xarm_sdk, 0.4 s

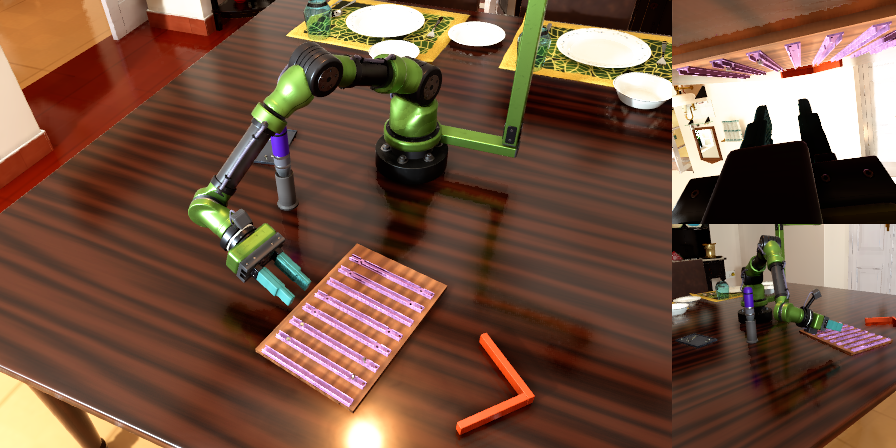R 518 -39 77, 24 89 -38, -97 26 0, 31. Camera 1064 321 819, -66 -33 -68, -41 91 -4
arm.set_servo_cartesian([517.6, -38.6, 76.8, 179.9, 67.6, -105.0])
arm.set_gripper_position(284)

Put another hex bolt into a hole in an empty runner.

arm.set_servo_cartesian([464.4, -73.2, 154.3, 179.5, 57.8, -112.5])
arm.set_gripper_position(231)
